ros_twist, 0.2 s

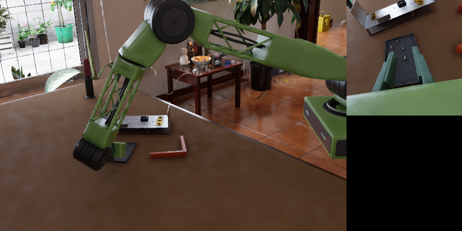R 878 49 38, -18 -91 -38, -98 19 0, 34. Base. Camera 608 1386 725, 5 -92 -39, -100 -4 -4

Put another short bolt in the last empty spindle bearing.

twist: {linear: {x: 0.004, y: -0.007, z: -0.006}, angular: {x: 0.00, y: 0.00, z: 0.00}}
gripper: {position: 0.010}
cmd_vel: {linear: {x: 0.000, y: 0.000}, angular: {z: 0.00}}
